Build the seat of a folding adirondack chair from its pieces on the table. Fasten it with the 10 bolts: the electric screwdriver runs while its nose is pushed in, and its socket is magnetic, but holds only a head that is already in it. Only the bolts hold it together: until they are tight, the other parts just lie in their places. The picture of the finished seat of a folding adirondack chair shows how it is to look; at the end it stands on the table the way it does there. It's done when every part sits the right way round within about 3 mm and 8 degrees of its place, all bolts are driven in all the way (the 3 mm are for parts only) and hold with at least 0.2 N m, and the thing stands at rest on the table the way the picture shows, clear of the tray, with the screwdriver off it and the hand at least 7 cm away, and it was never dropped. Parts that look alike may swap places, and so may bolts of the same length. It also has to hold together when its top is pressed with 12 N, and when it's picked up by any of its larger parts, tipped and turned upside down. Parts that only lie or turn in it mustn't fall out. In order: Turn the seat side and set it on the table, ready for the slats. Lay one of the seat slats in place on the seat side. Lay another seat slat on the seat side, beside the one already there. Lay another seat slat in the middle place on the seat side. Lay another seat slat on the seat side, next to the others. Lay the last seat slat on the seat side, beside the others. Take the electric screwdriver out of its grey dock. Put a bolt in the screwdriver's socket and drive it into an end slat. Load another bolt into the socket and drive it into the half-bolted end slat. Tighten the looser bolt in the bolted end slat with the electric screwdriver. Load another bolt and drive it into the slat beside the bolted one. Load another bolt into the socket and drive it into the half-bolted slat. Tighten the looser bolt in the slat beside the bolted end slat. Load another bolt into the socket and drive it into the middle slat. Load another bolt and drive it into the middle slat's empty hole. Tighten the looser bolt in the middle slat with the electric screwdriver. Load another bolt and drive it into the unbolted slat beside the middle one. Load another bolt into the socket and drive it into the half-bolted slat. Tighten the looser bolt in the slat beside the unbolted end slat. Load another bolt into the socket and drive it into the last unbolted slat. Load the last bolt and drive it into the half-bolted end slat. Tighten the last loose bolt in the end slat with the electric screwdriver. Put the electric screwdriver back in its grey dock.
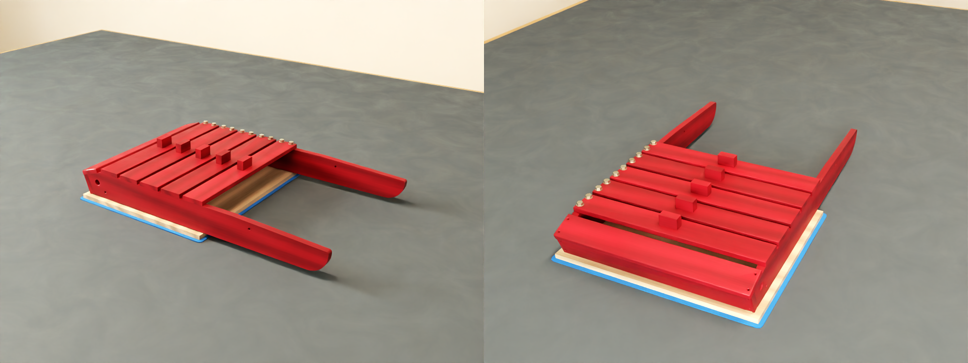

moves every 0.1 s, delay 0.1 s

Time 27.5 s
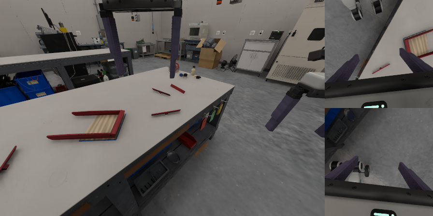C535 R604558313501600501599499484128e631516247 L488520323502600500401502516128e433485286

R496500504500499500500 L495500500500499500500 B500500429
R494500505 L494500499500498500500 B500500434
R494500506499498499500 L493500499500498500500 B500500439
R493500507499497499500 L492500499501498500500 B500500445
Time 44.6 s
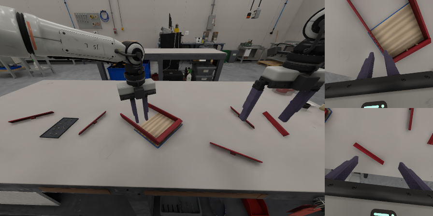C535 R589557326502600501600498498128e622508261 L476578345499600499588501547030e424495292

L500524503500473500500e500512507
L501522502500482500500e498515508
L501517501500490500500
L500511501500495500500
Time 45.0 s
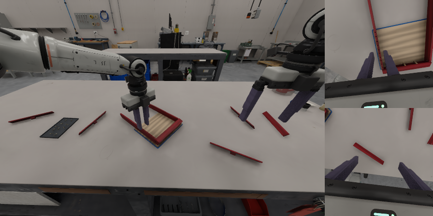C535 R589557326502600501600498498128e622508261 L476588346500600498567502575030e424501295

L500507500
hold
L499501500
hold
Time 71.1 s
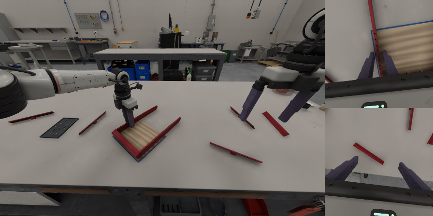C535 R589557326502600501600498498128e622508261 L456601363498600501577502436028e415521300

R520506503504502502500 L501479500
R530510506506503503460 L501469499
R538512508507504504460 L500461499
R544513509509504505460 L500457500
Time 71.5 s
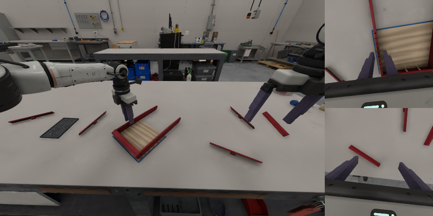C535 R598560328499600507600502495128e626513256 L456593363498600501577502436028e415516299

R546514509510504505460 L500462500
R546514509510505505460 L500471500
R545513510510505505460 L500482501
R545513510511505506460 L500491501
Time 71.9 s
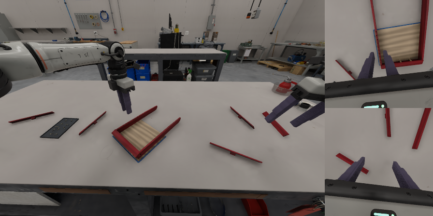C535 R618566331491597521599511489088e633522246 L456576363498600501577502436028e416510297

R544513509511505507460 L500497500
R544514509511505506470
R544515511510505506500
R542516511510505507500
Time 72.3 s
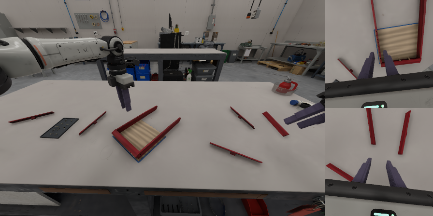C535 R638573335484591538596523485038e636529239 L456574363498600501577502436028e417509297

R539520512510505506500
R534524514509504506500
R525526516507503505500
R516526515505503503500e496502516
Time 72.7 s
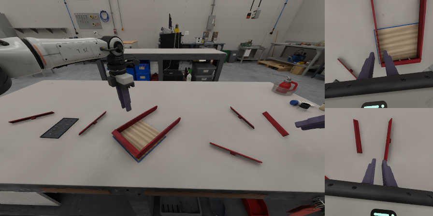C535 R655582340477583551592536483020e635532241 L456574363498600501577502436028e417509297

R507521512504502502500
R501515510
R498511506
R498506503
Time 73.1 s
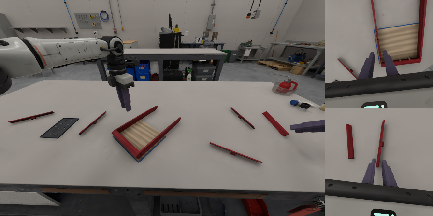C535 R660592345476579556590540483020e634533247 L456574363498600501577502436028e417509297

R499503502
R500501501
hold
hold
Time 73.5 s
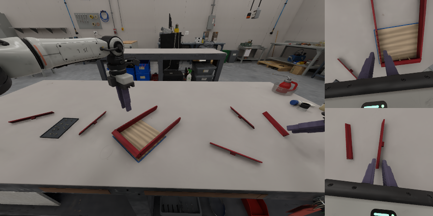C535 R659594346476579556590540483020e634534248 L456574363498600501577502436028e417509297

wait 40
R499502502
R498506504
R497508506
R497509506
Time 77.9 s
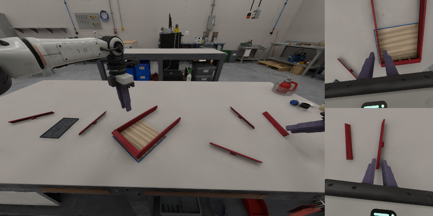C535 R659595347476579556590540483020e634534249 L456574363498600501577502436028e417509297

R497508506
R498506505
R499504502
hold
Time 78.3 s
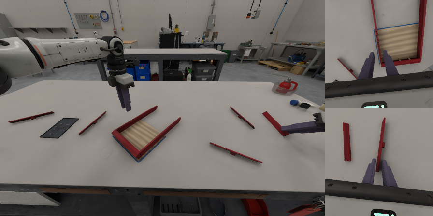C535 R658598350476579556590540483020e633535251 L456574363498600501577502436028e417509297

hold
R500500500500500500481
hold
hold
hold
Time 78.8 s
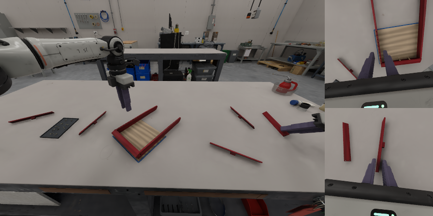C535 R657598350476579556590540483019e633535251 L456574363498600501577502436028e417509297

hold
hold
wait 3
L500500500
hold
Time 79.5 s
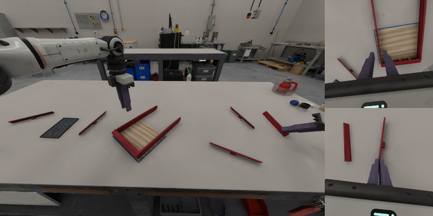C535 R657598350476579557590540483004e633535251 L456574363498600501577502436028e417509297

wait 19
R501500500 L501500500
R500495500 L504500499499500499500
R498488500500498499500 L510499496498500498500
R492476500501492497500 L518497493497500496500
R485469499502487496500 L526496491496500494497
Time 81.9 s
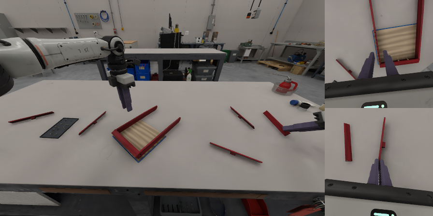C535 R657597350476579556590540483004e633534251 L457574362499600500577501436028e418510297

R474468498504480494500 L532495488494500493507
R464473498506473492500 L536495486493500492500
R457481497506470491500 L537495486492499491500
R453487497507469491500 L538494486492499490500
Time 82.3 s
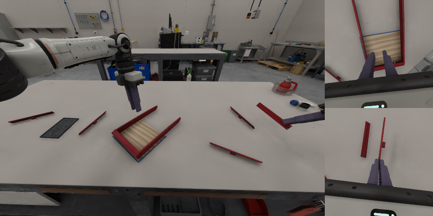C535 R647583350467579552594530514004e633531249 L471572357510599491576487436025e423511299

R452492496509469492500e500496498 L538494486492500489500e514504504
R453495495510469493500 L537494486492500489495
R454497495511469494500 L538494486492499490500
R454498495511469494500 L539495485491499490500
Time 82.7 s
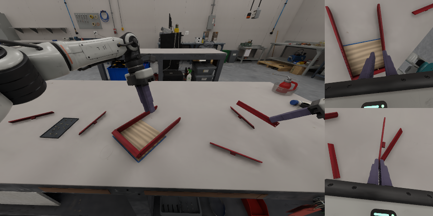C535 R626578349455578544580513559004e633530248 L488569351525594479573467440025e429513301

R456498495512469495500 L539495485491500490505
R456498496513469496500 L538495485492500490500
R456498496514469497500 L538497485492499490500
R456498496515470497500 L537499485493499490500
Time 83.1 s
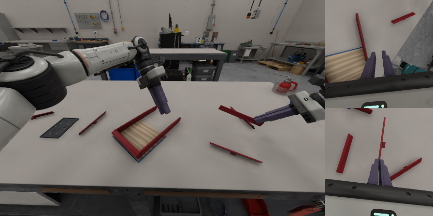C535 R606577347443575534544493590004e633530250 L505567344539586467567449446020e436518303

R456498496516470498500e496499511 L535502485493500491500
R455498496517470499500 L532503485494500492500
R455498496517471500500 L525507487495499494500
R455498496518472501500 L519509489497499496500
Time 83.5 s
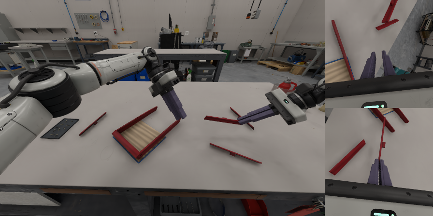C535 R585577346432570522499469595004e631532256 L521569338550576459559435452020e441524305

R454497495519472502500 L513508493499500498500
R453497495519473502500e492502516 L508507495
R452497495518475503500 L505506497
R453497495517477504500 L502504498
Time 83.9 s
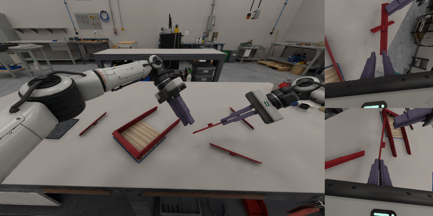C535 R567576344425565512466446577004e627534262 L527572334553573457557432454020e442527305

R461498496514482503500 L501503499
R471498498510488503500
R482498498506493502500e495499507
R490499499503497501500 L500500500499500500500e502503499
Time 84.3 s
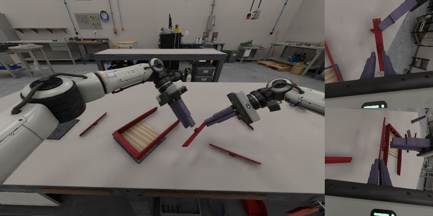C535 R547576342419559501448429547004e624537269 L528574333553573457557432454020e441528305

R496500500e499499501 L500500500
Le501503499
Re499496500
Le501503499
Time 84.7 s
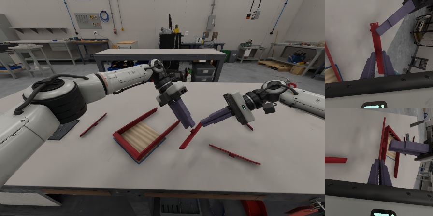C535 R544576341419558501448427543004e623538270 L528574334553573456557431455020e442528305

Re499497500
Le500503499
Re499497500
Le501503499
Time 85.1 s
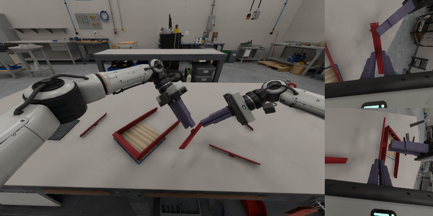C535 R544576341419558501448427543004e623538270 L528574334553573456557431455020e442528305

Re499496500
Le500503499
Re499497501
Le501503499
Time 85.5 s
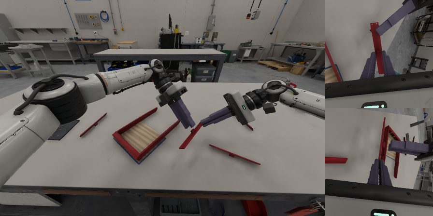C535 R544576341419559501448427543004e623538270 L528574334553573456557431455020e442528305

Re499497500
Le500503499
Re499496500
Le501503499
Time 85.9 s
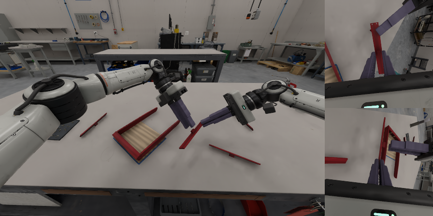C535 R544576341419558501448427543004e623538270 L528574334553573456557431455020e442528305

Re499497501
Le500503499
Re499496500
Le501503499
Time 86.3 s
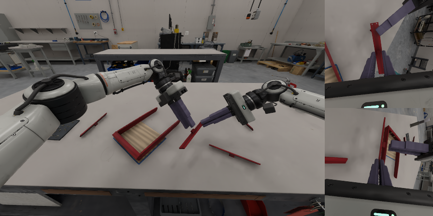C535 R544576341419558501448427543004e623538270 L528574334553573456557431455020e442528305

Re499497500
Le500503499
Re499497500
Le501503499
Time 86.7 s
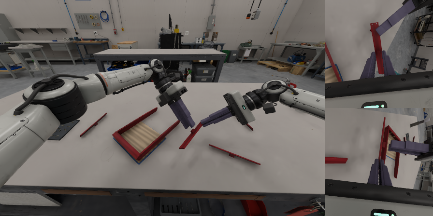C535 R544576341419558501448427543004e623538270 L528574334553573456557431455020e442528305

Re499496501
Le500503499
Re499497500
Le501503499
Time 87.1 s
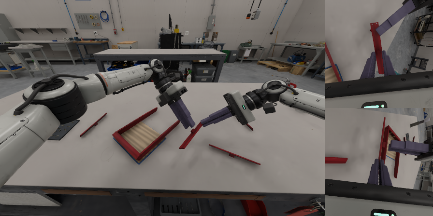C535 R544576341419559501448427543004e623538270 L528574334553573456557431455020e442528305

hold
hold
hold
hold
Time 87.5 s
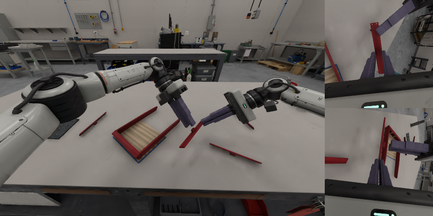C535 R544575341419559501448427544004e623537269 L528573333553573456557431455020e442528305

hold
hold
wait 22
L502503498
L504506496500501500500
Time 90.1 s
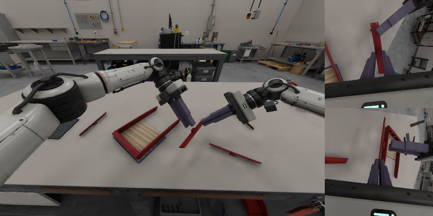C535 R544575341419559501448427544004e623537270 L528573333553573456557431455020e442528305

L505507496
L506507496
L505507496
L504506496
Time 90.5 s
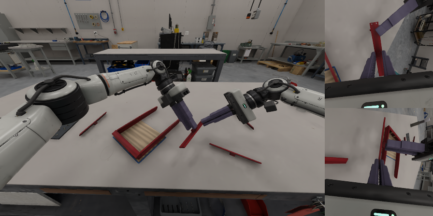C535 R544575341419559501448427544004e623537270 L530576332552573456557431454020e443529305

hold
hold
L500500500500500501480
hold
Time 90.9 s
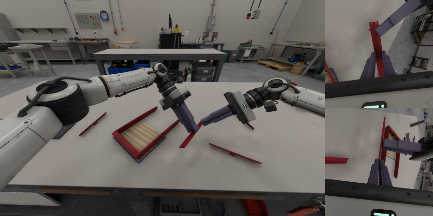C535 R544575341419559501448427544004e623537270 L531578331552573456557431454020e443530305

hold
hold
hold
hold
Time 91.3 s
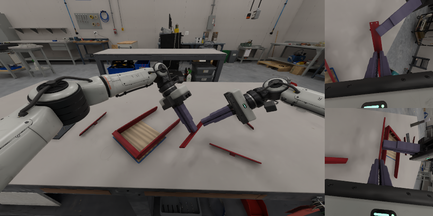C535 R544575341419559501448427544004e623537270 L531578331552573456558432454007e443530305

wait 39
R500500500500500500515
hold
hold
hold
hold
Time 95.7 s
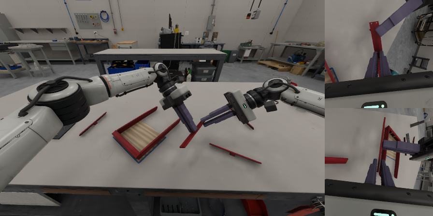C535 R544575341419558500448427544019e623537270 L531578331552573456557432454007e443530305

R503498500
R508494499
R514491497499502498500
R519490493497505496500 L499500500
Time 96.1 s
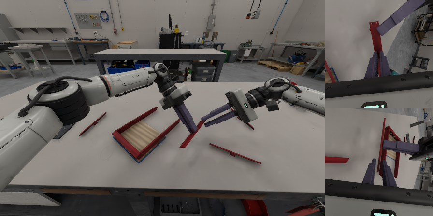C535 R546574341419558501448427544019e623537269 L531578331552573456557432454007e443530305

R518492489494510493500 L493500500500498502500
R515497486491515489500 L485500501499496504500
R511502485490519486500 L473500503498491509500
R508506485489522485500 L463501504497485515500
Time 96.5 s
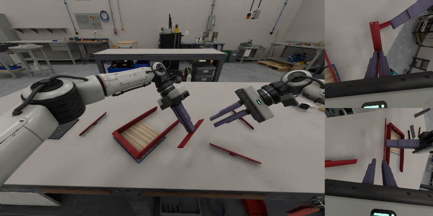C535 R553570337426567507448437557019e628533262 L528578331551575457561433457007e440529305

R506508486490524485500 L457501503496480519500
R504509487491525486500 L454501503496477522500
R504510488493526487500 L454501504497475522500
R505510488494527487500e498487499 L456501505498474521500e480471487
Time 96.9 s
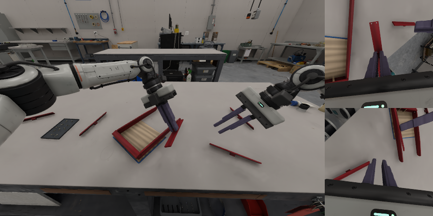C535 R555574331448583519461458582019e630529256 L510579333540585466586452482007e426520303

R504510489495528487500 L457502505499473520500
R504512490497529488500 L458502504501472519500
R505514492499529489500 L457503504502472518500
R507514494501528490500 L456504504503471517500
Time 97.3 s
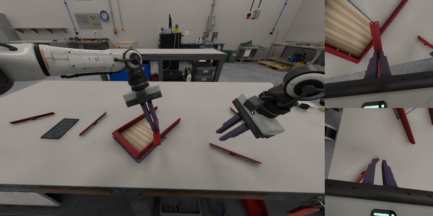C535 R557578326476593529492468595019e629523257 L490579334525595479596480521007e417507296

R507515497503528490500 L456508505504471516500
R507517499504528490500e481488526 L457512505505471514500
R507518502504524492500 L463517504505475512500e489492491
R506517503504519494500 L472520502505481509500e489504498
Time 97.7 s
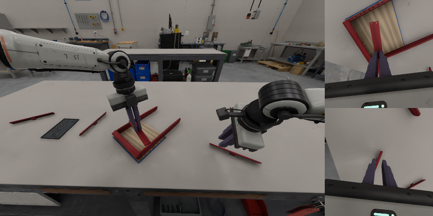C535 R560585324505593537527463589019e623519266 L470583336508599492579498561007e411499290

R504516503503512496500 L484520501503488506500e490512502
R502514502501506498500 L493516501502494503500
R502509502 L499510500501497501500
R502505501500501500500 L501506500
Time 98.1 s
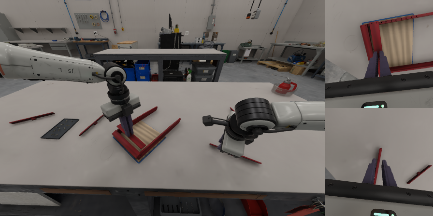C535 R561592325518590539541457581019e617519273 L462590336500600498566501575007e407502289

R501502501 L500503500
hold
hold
hold
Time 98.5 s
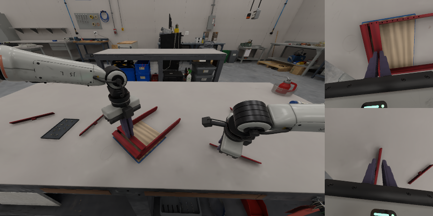C535 R562594326519590539542457580019e617520274 L461593336500600499564501577007e407503290

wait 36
R501503501 L500501500
R502507502 L500503500499500500500
R503510503 L500504500
R503511503 L500504500
